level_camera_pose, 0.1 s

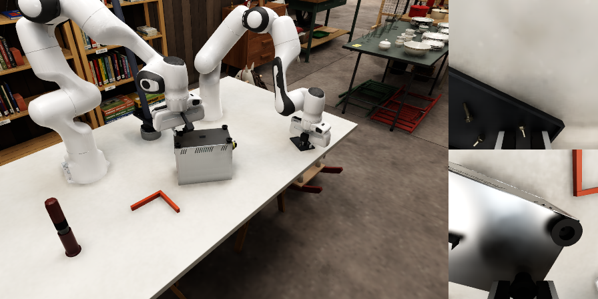R -169 629 1001, 0 100 0, -86 0 -51, 24. L 406 831 1204, 3 100 4, 72 0 -69, 14. Camera 847, 0 58 81, 100 0 0
R458657500500600500414500449024 L602708551503600504572500431014

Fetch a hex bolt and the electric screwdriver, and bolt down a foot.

R458657500500600500414500449021 L601708551504600504572500431013
